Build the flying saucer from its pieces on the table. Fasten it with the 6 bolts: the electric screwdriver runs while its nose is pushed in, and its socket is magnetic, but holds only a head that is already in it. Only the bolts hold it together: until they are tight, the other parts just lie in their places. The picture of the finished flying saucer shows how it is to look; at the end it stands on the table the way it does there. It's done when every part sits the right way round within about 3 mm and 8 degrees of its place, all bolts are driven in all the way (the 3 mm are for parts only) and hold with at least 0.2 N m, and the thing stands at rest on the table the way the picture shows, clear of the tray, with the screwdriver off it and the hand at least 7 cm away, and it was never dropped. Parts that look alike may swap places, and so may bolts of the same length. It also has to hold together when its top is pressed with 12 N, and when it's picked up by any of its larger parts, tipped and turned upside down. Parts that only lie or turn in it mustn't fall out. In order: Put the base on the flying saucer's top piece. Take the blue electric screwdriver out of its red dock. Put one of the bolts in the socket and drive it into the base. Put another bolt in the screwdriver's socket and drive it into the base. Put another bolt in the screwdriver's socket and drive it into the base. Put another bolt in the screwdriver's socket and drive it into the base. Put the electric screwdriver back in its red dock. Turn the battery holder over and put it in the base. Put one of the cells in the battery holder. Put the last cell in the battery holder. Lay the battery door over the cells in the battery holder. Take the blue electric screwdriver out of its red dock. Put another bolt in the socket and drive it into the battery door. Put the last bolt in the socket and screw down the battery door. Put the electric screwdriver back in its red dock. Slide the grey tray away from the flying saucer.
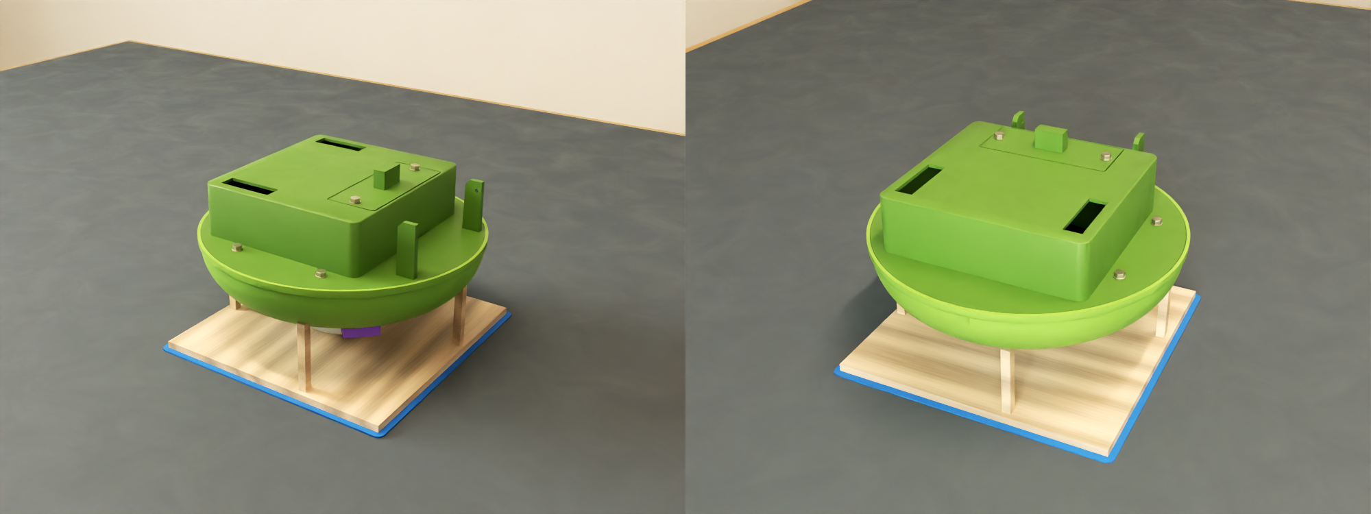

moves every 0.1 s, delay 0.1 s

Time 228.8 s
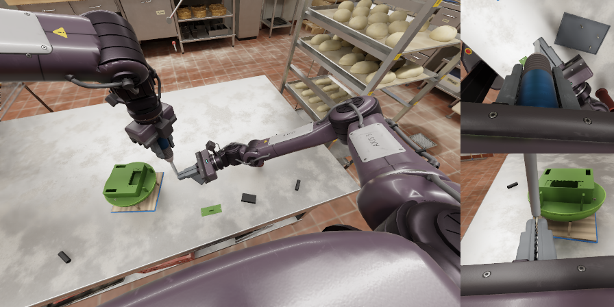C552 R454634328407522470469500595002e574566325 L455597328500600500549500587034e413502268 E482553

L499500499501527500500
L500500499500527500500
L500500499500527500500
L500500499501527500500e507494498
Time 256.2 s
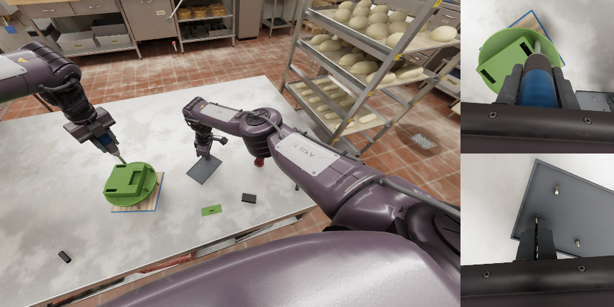C552 R474668371500600500482500402002e520570320 L397615347500600500560500580034e400526274 E482553

hold
hold
hold
hold
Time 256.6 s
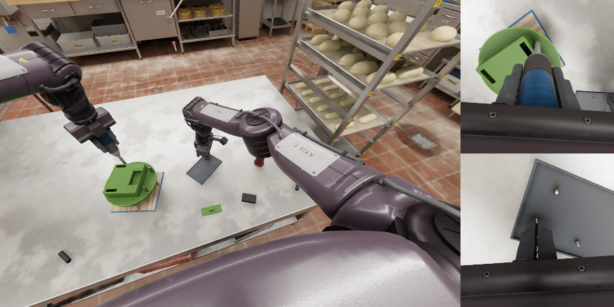C552 R474668371500600500482500402002e520570320 L397615347500600500560500580034e400526274 E482553

hold
hold
hold
hold
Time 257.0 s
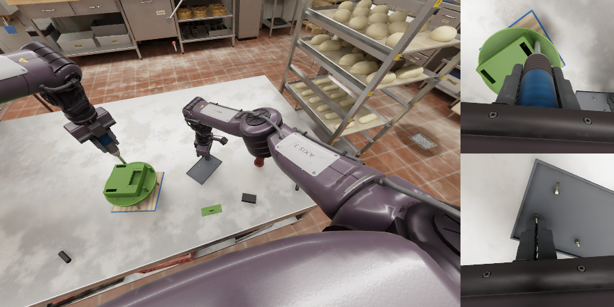C552 R474668371500600499482500402002e520570320 L397615347500600500560500580034e400526274 E482553

hold
hold
hold
hold
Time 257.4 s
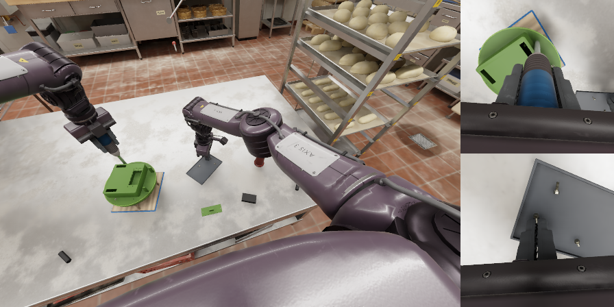C552 R474668371500600499482500402002e520570320 L397615347500600500560500580034e400526274 E482553

hold
hold
hold
hold
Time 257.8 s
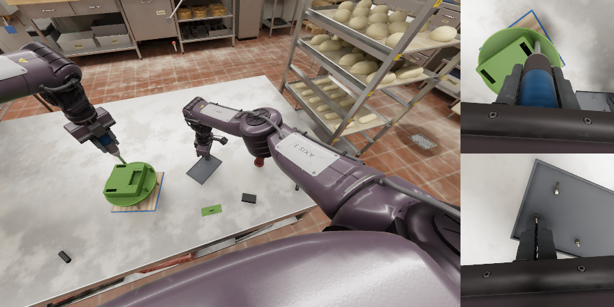C552 R474668371500600499482500402002e520570320 L397615347500600500560500580034e400526274 E482553

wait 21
R503497497 L501501499
R502493496500497501500 L501498499
R500489494499490504500 L501493499
R498487490499481507500 L502487499
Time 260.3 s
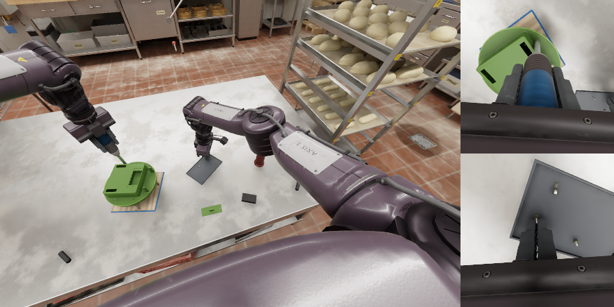C552 R475667370500600499484499401002e523569321 L397615347500600500560500580034e400525274 E482553

R496486486499470512500e534487514 L503476500501499500500
R495487482500462515500 L507469500501497501500
R493487480502458518500 L515470498501493501500
R491487479505456520500 L525474495500488500500
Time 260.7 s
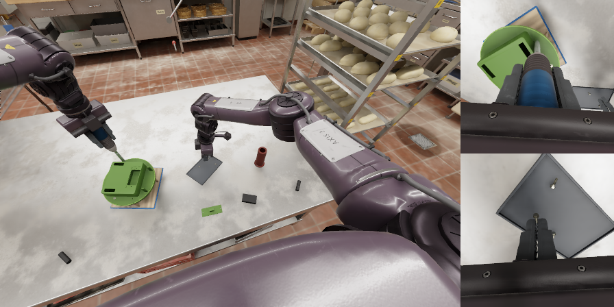C553 R472662365485599495527499404002e539564327 L398608347500600500558499581034e401522272 E482553

R491487480508457521500 L534478493499482499500e510491502
R492487480510458521500 L541482491499478499500e513488503
R492487480513458522500 L546483491499476500500e514486503
R492486480516460523500 L548483490499474500500e516485504
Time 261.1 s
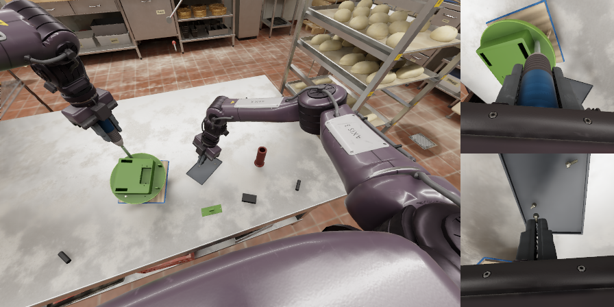C553 R468656356461591488577525441002e555561329 L411598345500600501535499593034e402516270 E482553

R493487480518462524500 L548485489500474500500e518486503
R492486480520463525500e518498498 L547487489500475500500e518487503
R492486481522465525500 L545487490500476499500e520487504
R491485481525467526500 L542490490500478499500
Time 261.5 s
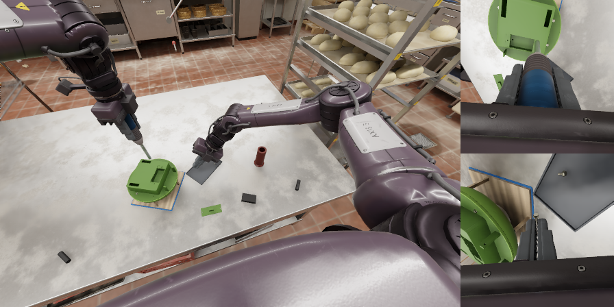C552 R463650348440577481578562503002e565559328 L432592341499600501497499600034e408509271 E482553

R492486480527469526500 L536496489500482500500e512498506
R492486481529471527500 L528501488500488500500e511496504
R492485481530474528500 L521505488500494500500e508496502
R492485481532477528500 L513507489500497499500
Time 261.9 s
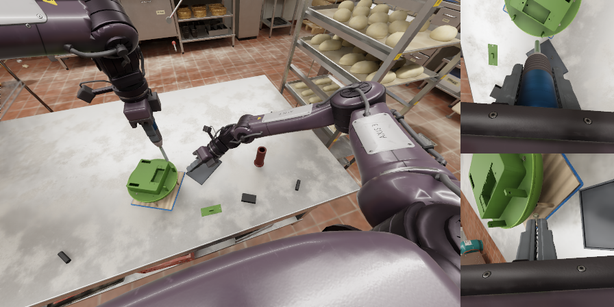C552 R459644340423558475534572561002e571559327 L448590337499600501471499596034e413506271 E482553

R492485480533479528500 L508505492
R492486481533482528500 L504503495
R493486483531486526500
R496489486527489522500
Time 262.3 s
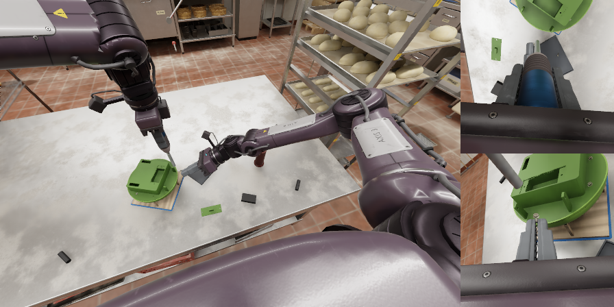C552 R456637332411536471485535592002e574563326 L452593334500600501468499595034e413506272 E482553

R497492490519493516500
R498495493511497509500
hold
hold
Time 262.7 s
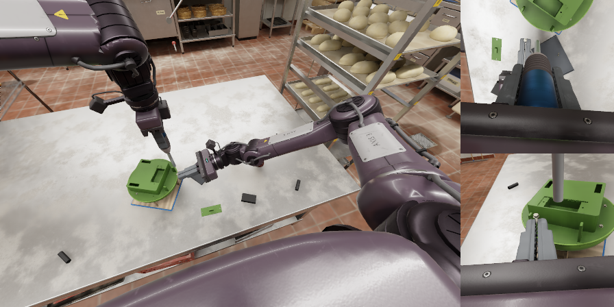C552 R454634328407522470469501595002e574566325 L452593334500600500468499595034e413506272 E482553

R500500499500500500500
hold
hold
hold
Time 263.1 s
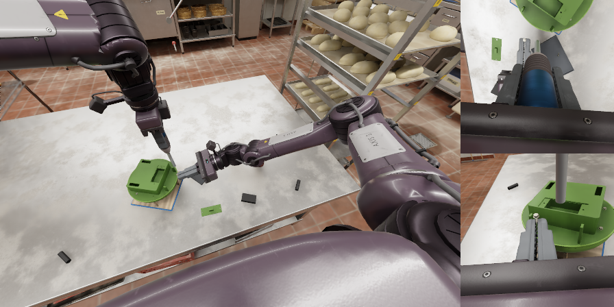C552 R454634328407521470469500595002e574566325 L452593334500600500468499595034e413506272 E482553

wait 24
L500499497
L502499493
L504500489
L505502485
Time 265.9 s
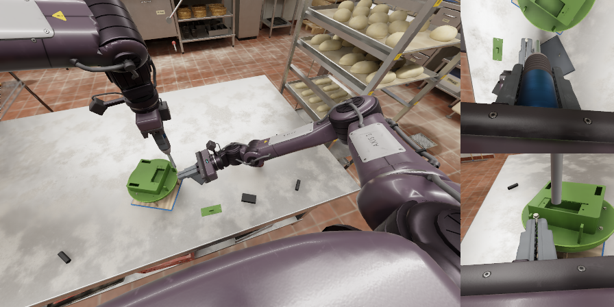C552 R454634327407521470469500595002e574566325 L453593333500600501468499595034e412506271 E482553

L505503485
L504504489
L502504494
R500499499 L501502497
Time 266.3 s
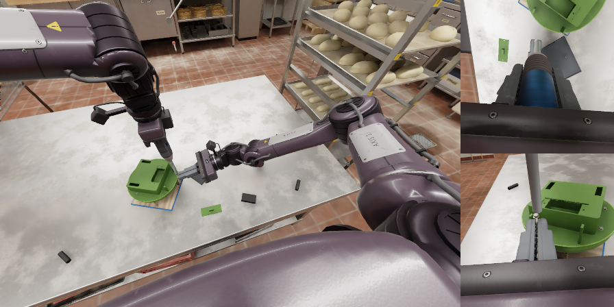C552 R454634328407522470469500595002e574566325 L455596328500600501468499595034e410507270 E482553

L500500499
L500500499
hold
L500499498
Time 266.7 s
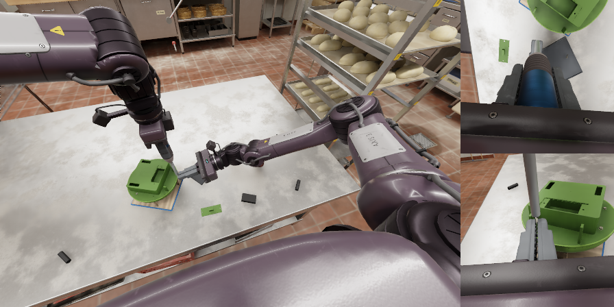C552 R454634328407522470469500595002e574566325 L455597328500600500468500595034e410507271 E482553

hold
L500499498500503500500e505497501
L501499498500507500500
R500498499 L501499499500511500500
L501499500500514500500
